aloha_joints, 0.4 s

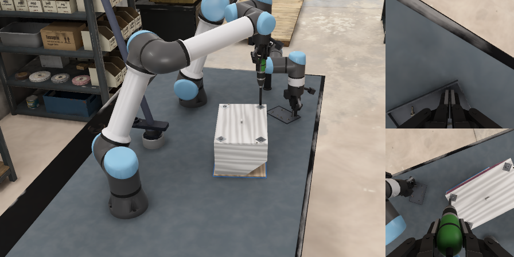R joints 45 28 53 82 90 65, 456 160 354, 1 0 -100, -34 -94 0, 35. L joints -9 21 117 139 88 19, 591 360 28, 2 -3 -100, 48 -88 4, 2. Camera 736 -1582 1143, -28 80 -53, 95 29 -6
[-0.159, 0.367, 2.046, 2.420, 1.533, 0.340, 0.02, 0.781, 0.495, 0.931, 1.426, 1.575, 1.130, 0.41]

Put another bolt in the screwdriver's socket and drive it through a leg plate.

[-0.163, 0.358, 2.044, 2.406, 1.520, 0.340, 0.00, 0.782, 0.499, 0.932, 1.428, 1.574, 1.132, 0.29]
